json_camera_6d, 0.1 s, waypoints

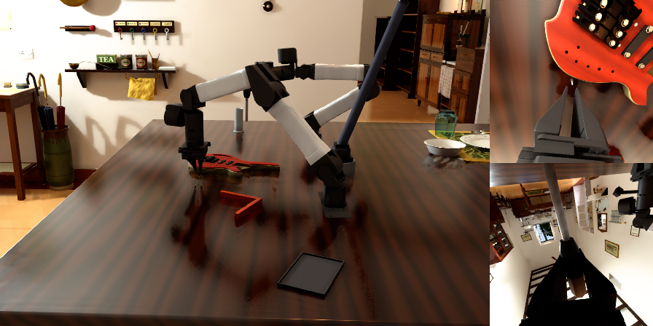R 2 -280 1858, -95 16 -27, 31 30 -90, 27. L -153 13 1608, 0 95 32, 99 4 -9, 14. Camera 1262, 1 -96 -28
{"right": {"position": [0.002, -0.280, 1.858], "rotation": [0.063, 0.941, 0.333, 0.310, 0.299, -0.903], "gripper": 0.027}, "left": {"position": [-0.153, 0.013, 1.608], "rotation": [0.100, -0.322, 0.941, 0.995, 0.037, -0.093], "gripper": 0.014}}

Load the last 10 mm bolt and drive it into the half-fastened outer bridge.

{"right": {"position": [0.002, -0.280, 1.858], "rotation": [0.055, 0.942, 0.331, 0.319, 0.297, -0.900], "gripper": 0.018}, "left": {"position": [-0.152, 0.021, 1.611], "rotation": [0.112, -0.320, 0.941, 0.994, 0.040, -0.105], "gripper": 0.014}}
